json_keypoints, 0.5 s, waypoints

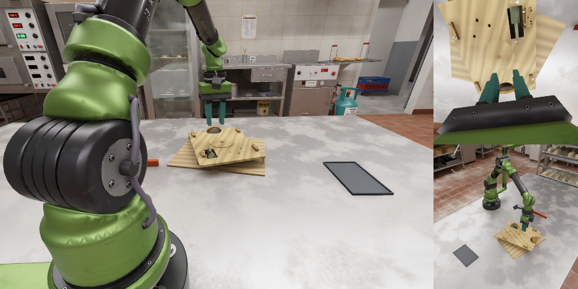R 459 -135 103, 0 0 -100, -23 97 0, 32. Camera -174 -122 314, 90 -2 -43, -3 -100 -1
{"arm": {"points": [459.3, -135.3, 222.9, 464.8, -160.6, 102.9, 453.0, -110.3, 102.9]}}

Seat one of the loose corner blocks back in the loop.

{"arm": {"points": [487.1, -60.4, 198.9, 493.3, -85.4, 78.9, 481.4, -35.2, 78.9]}}
